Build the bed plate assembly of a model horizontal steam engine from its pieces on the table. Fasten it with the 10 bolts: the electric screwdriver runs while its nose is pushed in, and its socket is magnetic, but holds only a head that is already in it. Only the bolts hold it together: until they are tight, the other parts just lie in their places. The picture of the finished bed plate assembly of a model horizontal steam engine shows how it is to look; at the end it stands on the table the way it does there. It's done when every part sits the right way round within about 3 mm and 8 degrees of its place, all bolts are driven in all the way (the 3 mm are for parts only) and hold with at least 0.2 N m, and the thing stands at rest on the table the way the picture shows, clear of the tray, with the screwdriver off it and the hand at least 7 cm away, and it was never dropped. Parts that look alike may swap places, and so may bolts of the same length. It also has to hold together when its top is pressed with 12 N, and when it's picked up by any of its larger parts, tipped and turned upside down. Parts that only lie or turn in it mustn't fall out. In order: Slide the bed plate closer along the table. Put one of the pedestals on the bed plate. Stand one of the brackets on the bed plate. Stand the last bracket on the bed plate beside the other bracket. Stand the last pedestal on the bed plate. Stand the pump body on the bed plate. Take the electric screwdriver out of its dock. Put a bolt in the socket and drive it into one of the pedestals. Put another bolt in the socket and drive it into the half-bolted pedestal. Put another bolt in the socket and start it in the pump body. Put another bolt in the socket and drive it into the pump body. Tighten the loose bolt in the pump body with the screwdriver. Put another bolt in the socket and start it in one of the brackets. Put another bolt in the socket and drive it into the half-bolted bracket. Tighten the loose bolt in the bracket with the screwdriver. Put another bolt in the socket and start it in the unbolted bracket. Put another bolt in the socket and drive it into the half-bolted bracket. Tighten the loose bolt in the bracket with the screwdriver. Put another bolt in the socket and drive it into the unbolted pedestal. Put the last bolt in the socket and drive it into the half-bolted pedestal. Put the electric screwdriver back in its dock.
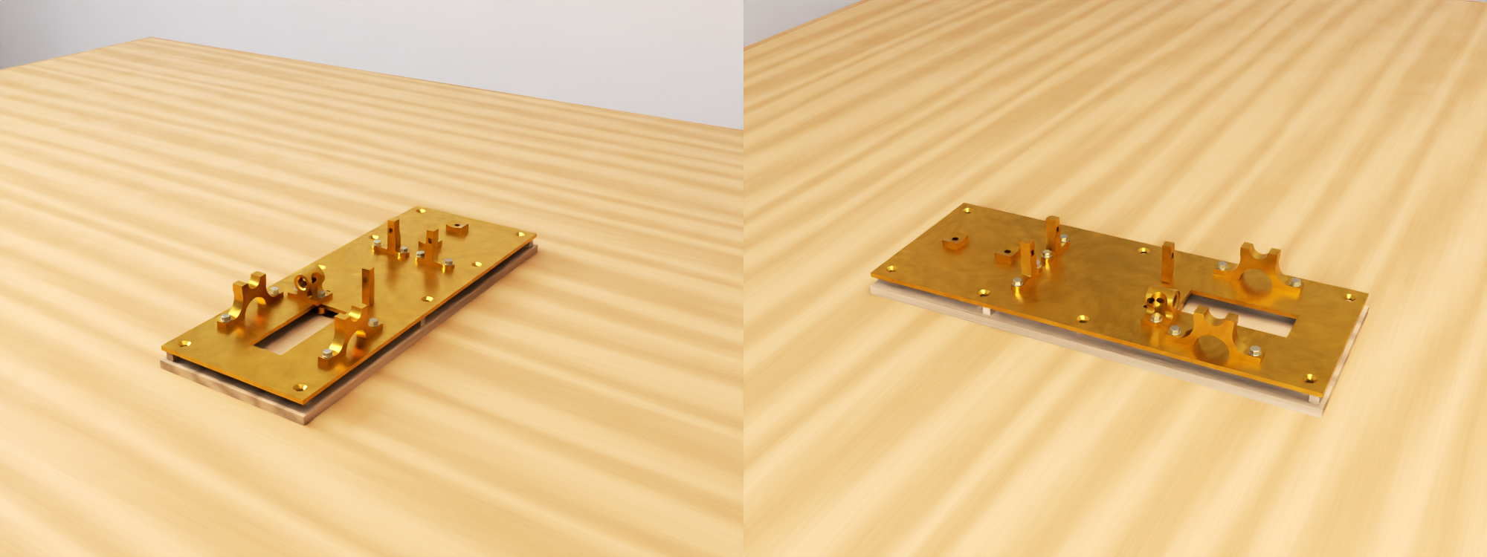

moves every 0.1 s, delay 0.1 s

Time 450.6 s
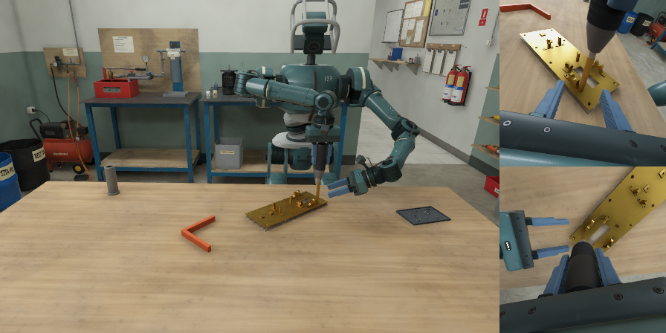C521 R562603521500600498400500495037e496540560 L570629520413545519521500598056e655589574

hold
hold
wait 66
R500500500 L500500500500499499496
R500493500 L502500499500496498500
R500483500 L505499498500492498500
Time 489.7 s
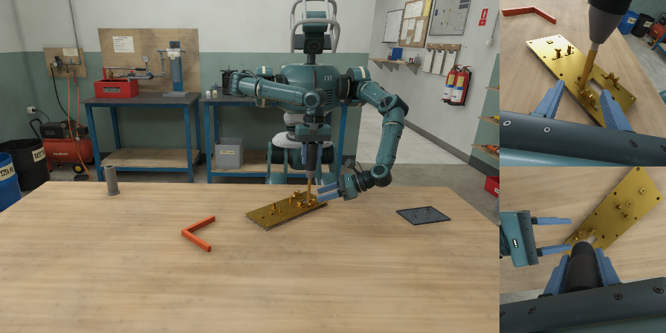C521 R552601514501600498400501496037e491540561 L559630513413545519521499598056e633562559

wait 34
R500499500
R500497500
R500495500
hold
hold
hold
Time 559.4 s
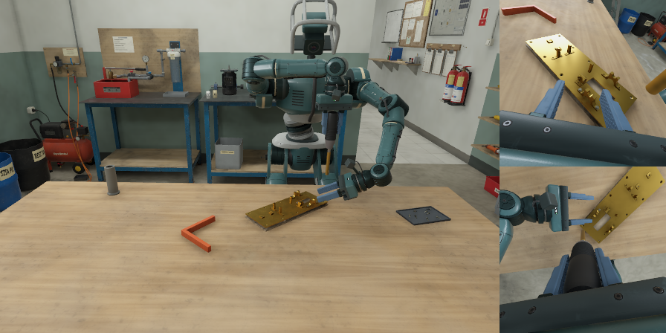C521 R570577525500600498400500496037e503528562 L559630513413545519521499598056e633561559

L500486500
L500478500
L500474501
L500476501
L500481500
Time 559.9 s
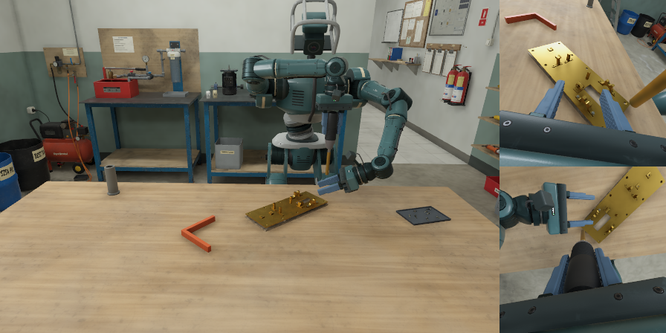C521 R570577525500600498400500496037e503528562 L559622513413545519521499598056e635554559

L500488500
L500495500
hold
hold
hold
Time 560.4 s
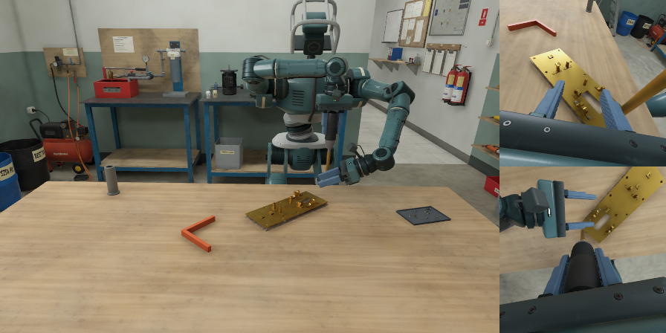C521 R570577525500600498400500496037e503528562 L559616513413545519521499598056e636550559

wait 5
L499500499499499502500
L498500496498497503500
L497500494497494503500
L496500492496492505500
L496500489495491506500
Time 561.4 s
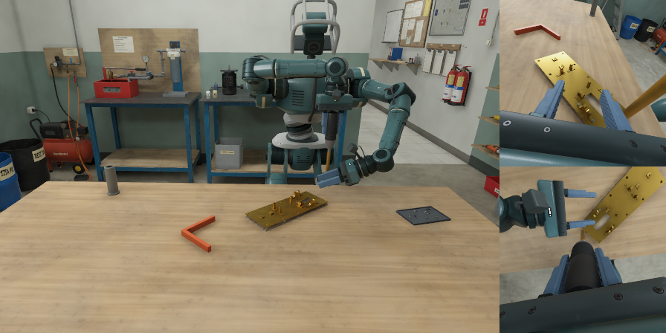C521 R570577525500600498400500496037e503528562 L558616511410542512515504599056e639551559

L497500487494489505500
L499500485493486505500e518511505
L501500483493485504500
L506501481493483503500
L509502482494482501500
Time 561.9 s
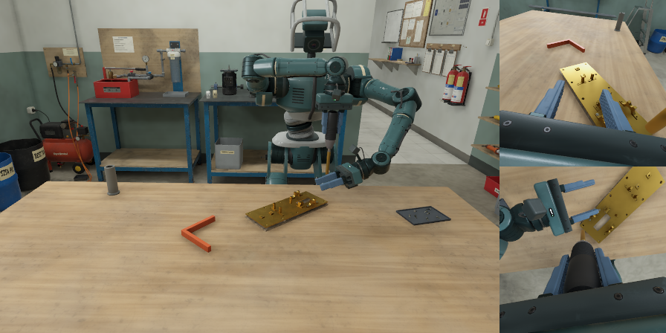C521 R570577525500600498400500496037e502527561 L557616503407533485490516598056e648557562

L515502482495481499500
L520504484496481496500
L524506487498482493500
L528507491500483491500
L533508496501484489500
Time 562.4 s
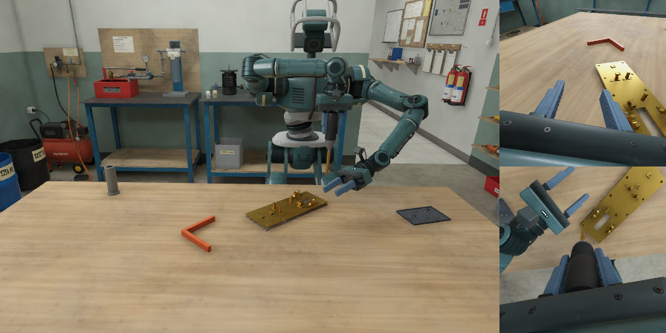C521 R570577525500600498400500496037e502527561 L568619494421537452459525587056e661565568

L537509502503487486500e527513518
L539509509506490484500e526511519
L539509518508493483500e525509520
L540507523508496482500e524506521
L541507529509500481500e522506522
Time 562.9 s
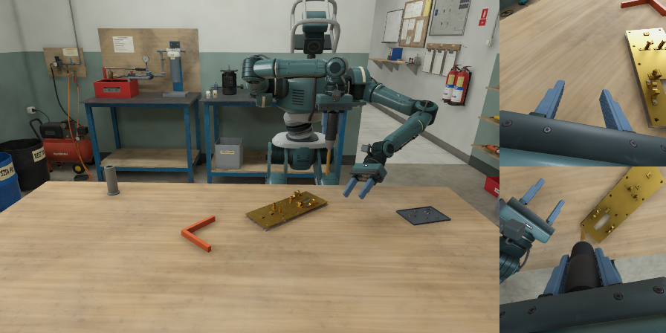C521 R570577525500600498400500496037e503528562 L589623499446562443450531581056e675570579

R500498500 L540504534510504481500e521504523
L539502539511506482500e520503523
L538499543511508482500e519502523
L537497544511511482500e517500523
L536494545512512483500e515499522
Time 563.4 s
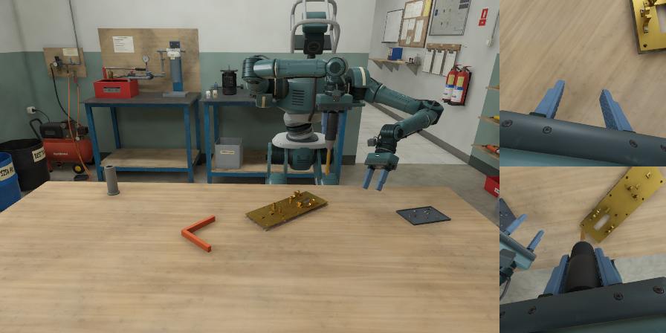C521 R569577525500600498400500496037e503528562 L609624518465584459466530589056e685572590

L534493545511513485500e514498520
Re500499501 L533492543511513486500e512497519
L531490540510513487500e510496517
L527490538509512488500e508495515
L524491535509511489500
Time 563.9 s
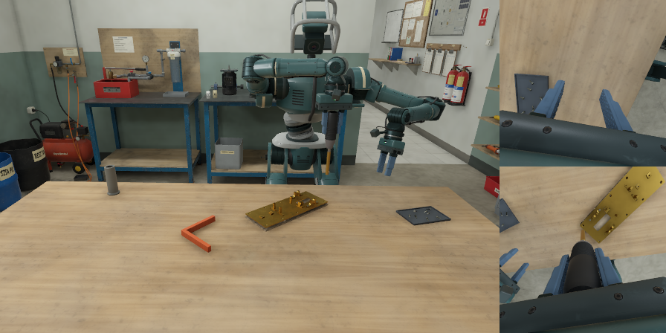C521 R570577525500600498400500496037e503527562 L629619544486598485500515599056e694570604

L522491530508511490500e505496511
L519491525507509492500
L515493520506507494500e503499507
L510495513504505495500
L506497509503503497500
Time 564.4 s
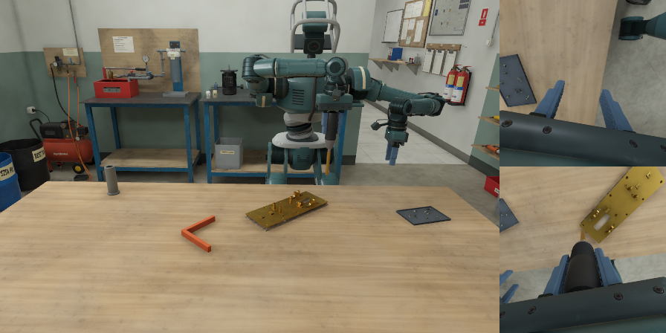C521 R569577525500600498400500496037e503527562 L638614558499600498517502598056e696568609

L503498504
hold
hold
hold
hold
hold
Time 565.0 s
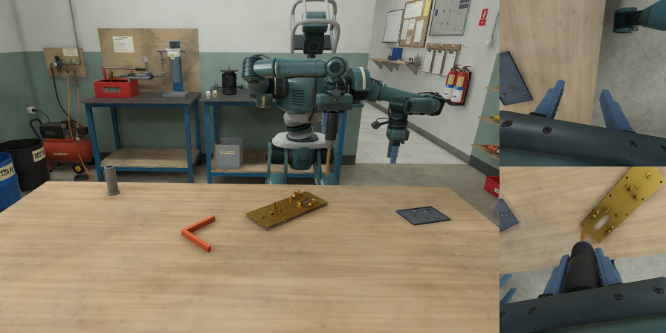C521 R570577525500600498400500496037e503527562 L640614560501600501520499598056e696567609

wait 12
L500501496500503500496
L501504489500507500500
L502507479500512500491
L502510469500517500500
L501513461500521500488
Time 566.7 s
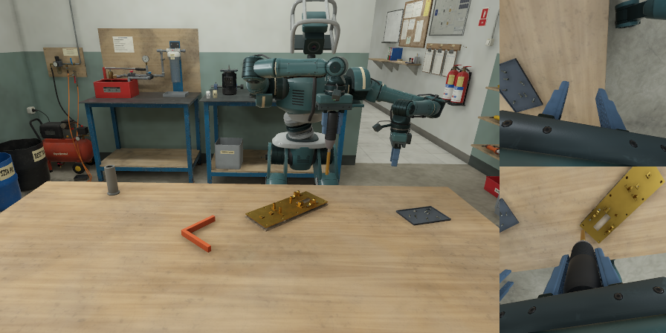C521 R570577525500600498400500496037e503527562 L641617551501600501537499593043e693570604

L502515455499525500500
L503516453499527500486
L504517453499527500500
L504514453499527500488
L505509451499528499500
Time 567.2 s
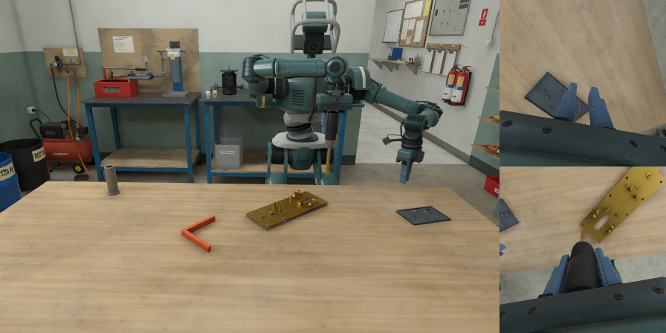C521 R570577525500600498400500496037e503527562 L642625525501600500577499564011e683575589

L504511451499528499500
L502517454499526500500
L502522461499523500500
L502523470499518500500
L502521481499511500500
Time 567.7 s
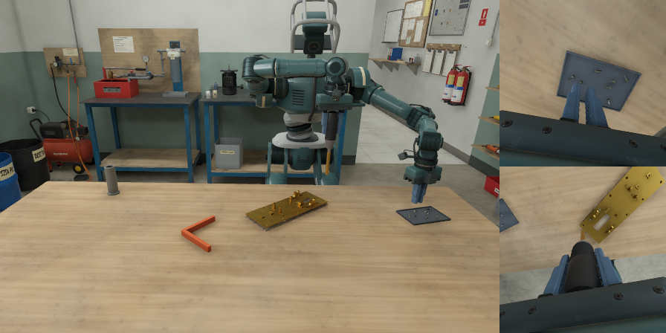C521 R569577525500600498400500496037e503527562 L643635503501600500597499524010e667576575

L501517491
L501511497499501500500
L500505499
hold
hold
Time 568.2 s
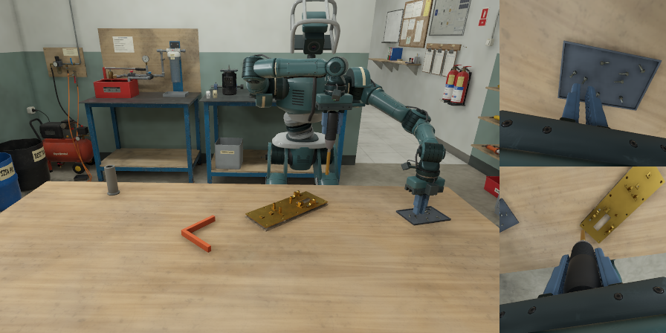C521 R569577525500600498400500496037e503527562 L643640500501600499598500520010e664578573

hold
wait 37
L501504500500501499500
L501508500500502499500
L500510500500502500500
L500509499499502500500
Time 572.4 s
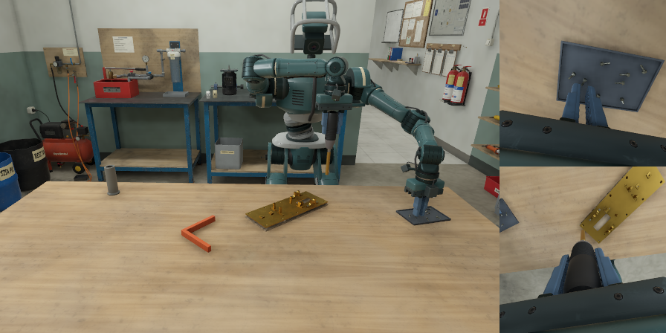C521 R569577525500600498400500496037e503527562 L644643500501600499598499518010e663579573

L500507499
L500505500
hold
hold
L500500500500500500497
hold
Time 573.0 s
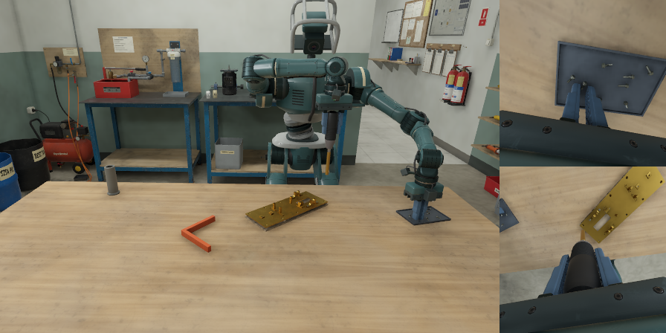C521 R570577525500600498400500496037e503527562 L644645500502600498599499517010e663580573

hold
L500500500500500500497
hold
hold
hold
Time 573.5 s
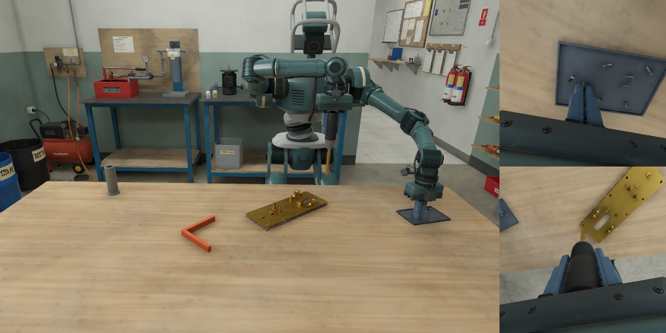C521 R569577525500600498400500496037e503527562 L644645500502600498599499517002e663580573

hold
hold
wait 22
L500494500
L500484501501500500500
L493473503505496502500
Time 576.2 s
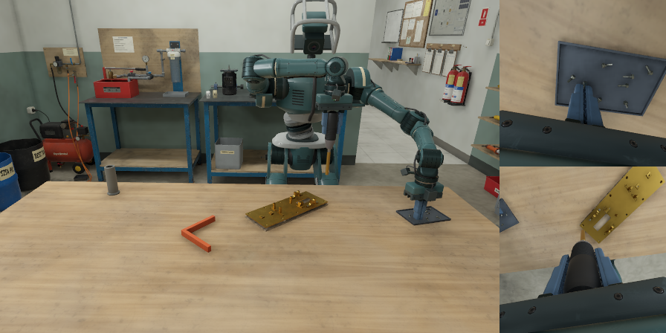C521 R570577525500600498400500496037e503527562 L644644500502600498599499517002e663578573

L483466507510491503500
L472463510514488504500
L465463511518485505500
L461468511520482508500
L459476512521481510500
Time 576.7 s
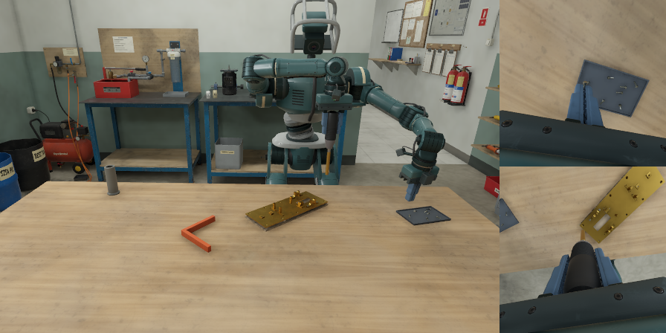C521 R570577525500600498400500496037e503527562 L631625505491597522593500537002e652570565

L460485514521481511500
L460491515520481513500
L460496514518480515500
L460499514517480516500
L459501514516481517500
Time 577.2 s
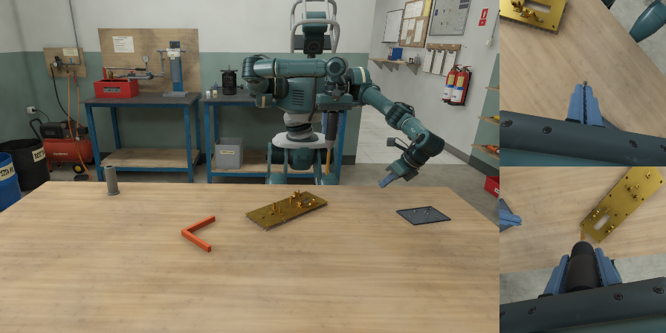C521 R569577525500600498400500496037e503527562 L608619512456577546572500569002e642573562

L458504514515480518500
L459504514513480520500
L460504514511480521500e512547528
L462504513510481521500
L464504513508481521500
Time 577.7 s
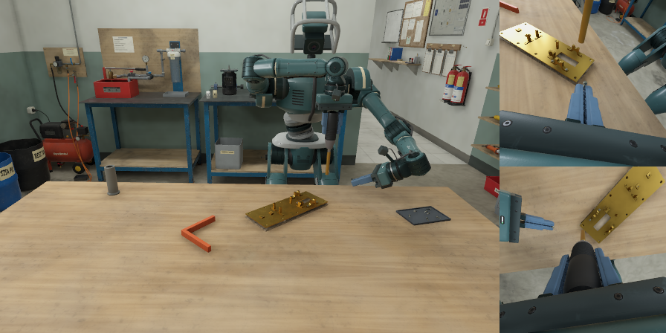C521 R570577525500600498400500496037e503527562 L586621520418543538542500591002e647596575

L468504511506484518500
L472503509504488513500
L476501507502493507500
L481500505501498503500
L488499503500500501500
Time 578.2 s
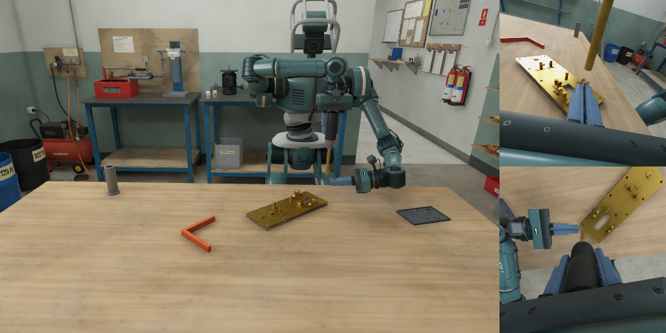C521 R569577525500600498400500496037e503527562 L571622525404518521521500598002e646608586

hold
hold
hold
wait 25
L500498500
L499493501
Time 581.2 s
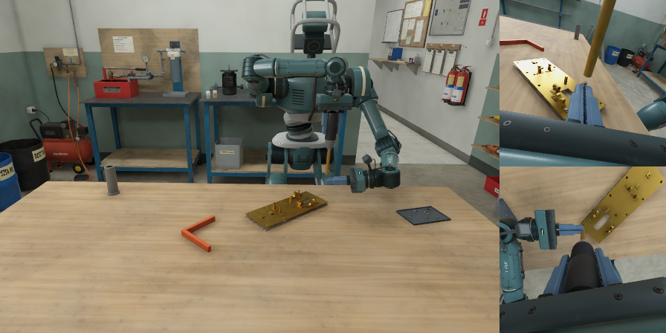C521 R569577525500600498400500496037e503527562 L568622525404517521521500598002e645609586

L499490501
L500491500
L501493500
L501493500
L500492500500500502500
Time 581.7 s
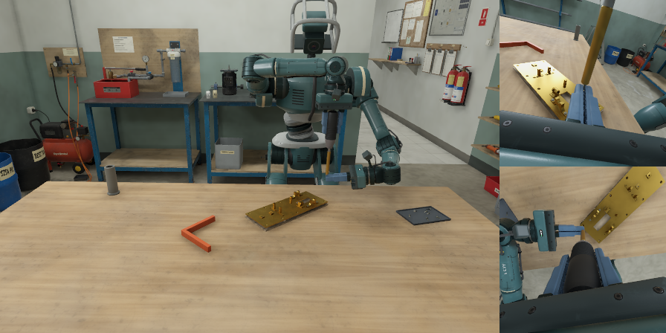C521 R570576525500600498400500496037e503527562 L568619526404518521521499598002e647608586

L500492500500500504500
L500493500501500506500
L499494500502500509500
R500504501 L498496500502500510500
L498497500502500510500
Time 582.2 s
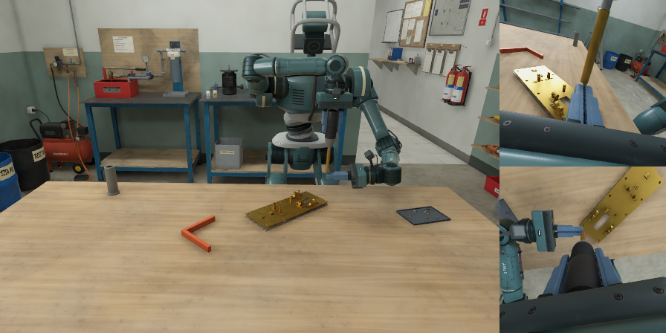C521 R569576525500600498400500496037e503527562 L568617526403509521521500598002e644610587

L498497500502500508500
L499497500501500505500
L500498500500500501500
L500498500499500497500
L500499500498500494500
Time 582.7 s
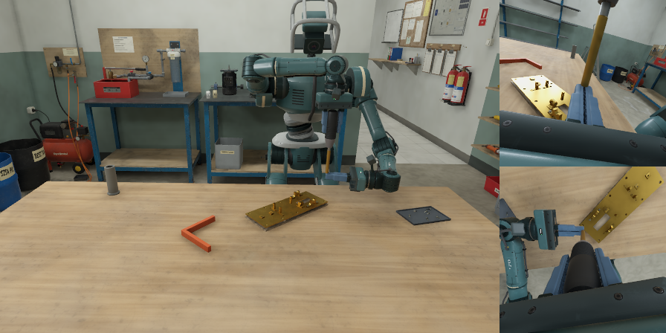C521 R569576525500600498400500496037e503527562 L567616526402501521521500598002e643610587

L500501500499500495500
L501502500500500497500
L501503500
L501503500
L500501500500500500500
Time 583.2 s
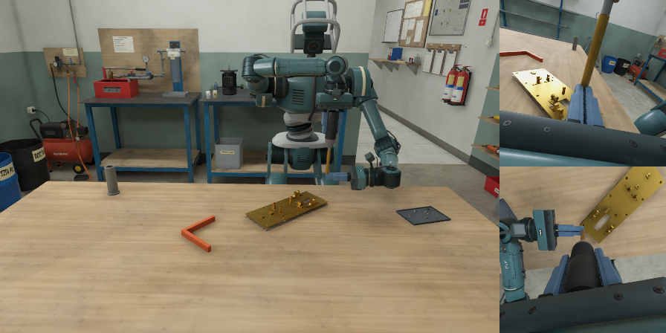C521 R570576525500600498400500496037e502527562 L568617525403508521521500598002e644609586

hold
L500500500
hold
hold
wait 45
L500500500500500500514
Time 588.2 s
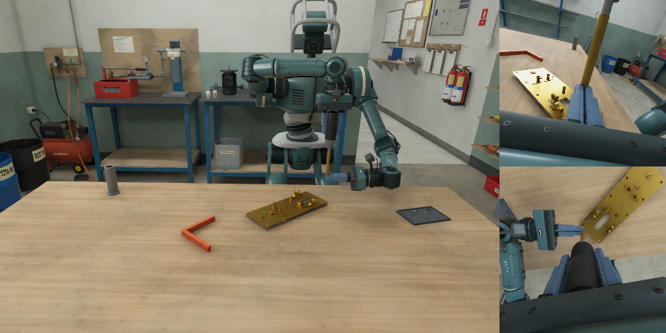C521 R569577525500600498400500496037e502527562 L568618525403509521521500598002e644609586

L500500500500500500510
hold
hold
R500497500 L499501499500500499509
R497489499 L495505496499500495500
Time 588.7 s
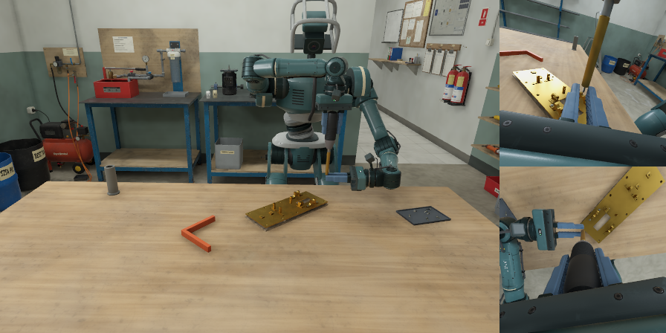C521 R569577525500600498400500496037e502527562 L568618525403509521521500598013e644609586

R492484496 L490510491498500491519
R480488488501500500500 L484515486497500487500
R468495480 L481519483496500483521
R461500477501500501500 L480519483496499483500
R463503480 L483516485497499485510
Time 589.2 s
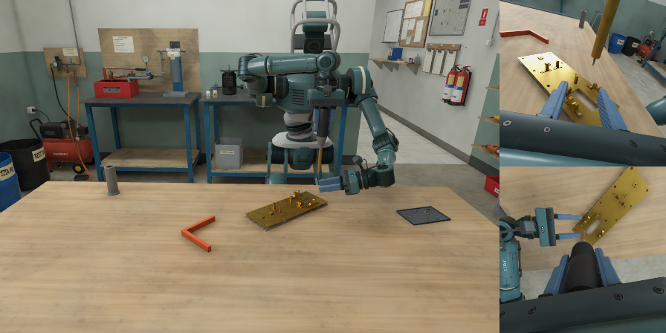C521 R559573518500600499400500496037e498526563 L560625519407531520521500598050e639604579

R475511487 L488511489498500489500
R488518493500500501500 L493507493498500493500
R497520497 L497504496499500496500
R500519499
R500518499
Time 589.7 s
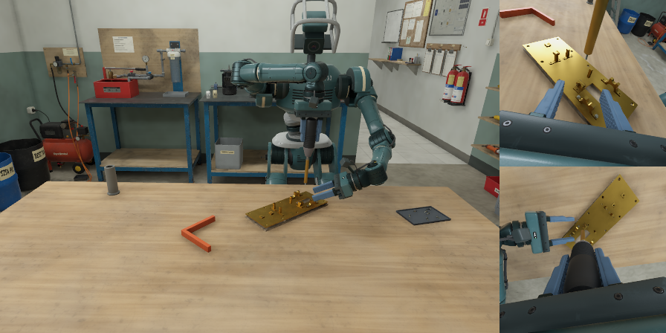C521 R550582513498600500400498496037e492532562 L555630514413545519521499598056e633598573

R499518499
R499518501
R499519502
R499519501
R500518501e499506499
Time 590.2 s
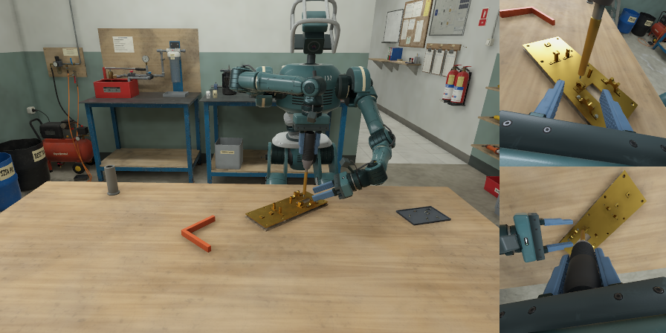C521 R549592513498600500400498496037e491536561 L555630514413546519521499598056e633598573

R500516500
R500511500
R500505500
hold
R500499500
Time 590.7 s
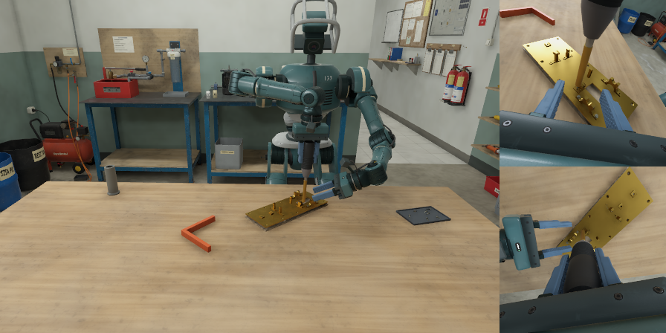C521 R549599513498600500400498496037e491539561 L555630514413545519521499598056e633598573

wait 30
R499499501
R499500501
R499501500
R499502500
R500503500
R501503500
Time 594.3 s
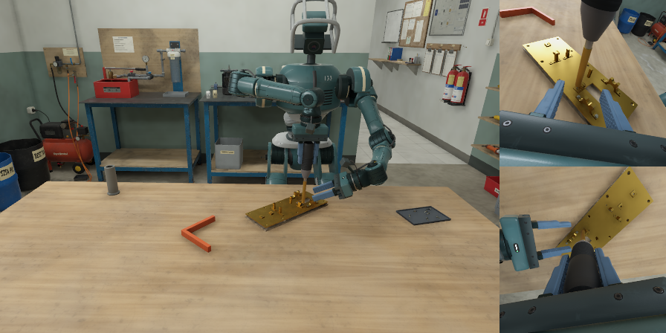C521 R548600513498600500400498496037e490540561 L555630514413545519521499598056e633598573

R501502501
R500502501
R500502501
hold
hold
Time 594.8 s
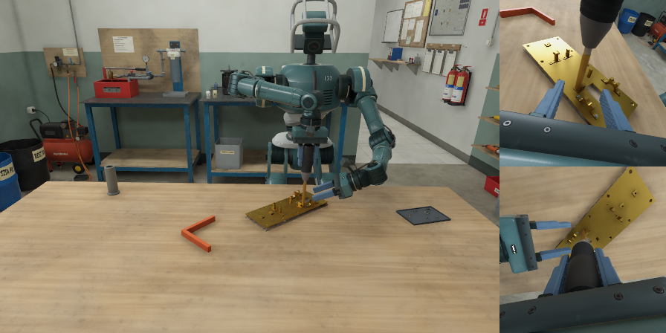C521 R549602513498600500400498496037e490541561 L555630514413545519521499598056e633598573

R500498500501500500500
hold
R500499500
hold
hold
hold
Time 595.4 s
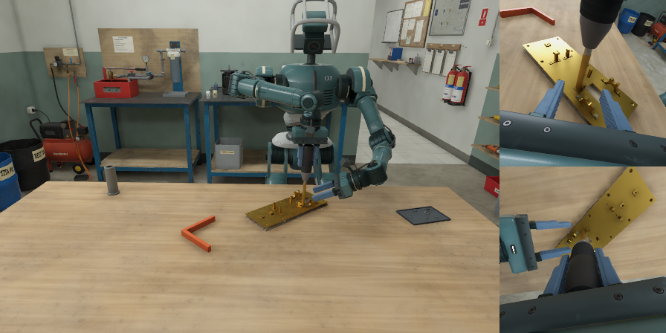C521 R549602513498600501400498496037e490541561 L555630514413545519521499598056e633598573

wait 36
R501499499
hold
hold
hold
hold
hold
hold
hold
hold
hold
hold
hold
hold
hold
hold
hold
hold
hold
hold
hold
hold
hold
hold
hold
hold
hold
hold
hold
hold
hold
hold
hold
hold
hold
R500499501
R500500501
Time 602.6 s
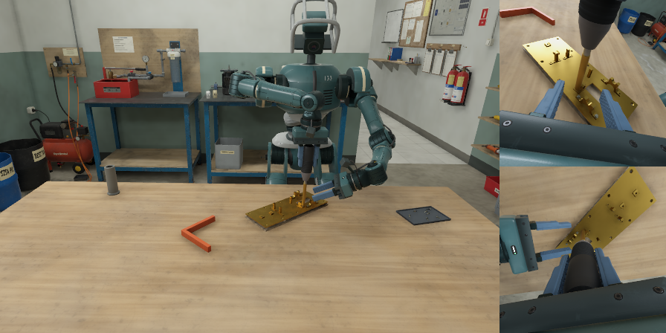C521 R549602513498600501400498496037e491541561 L555630514413545519521499598056e633598573

R499501500
R499501499
hold
hold
hold
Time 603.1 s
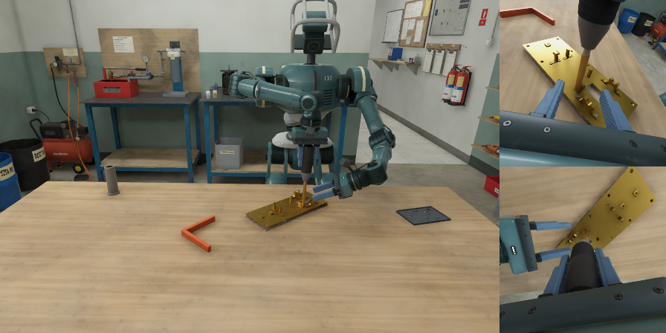C521 R549602513499600501400499496037e491541560 L555630514413545519521499598056e633598573

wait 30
R500500500
R501500500
R501500501
R500500500
R498500499
hold
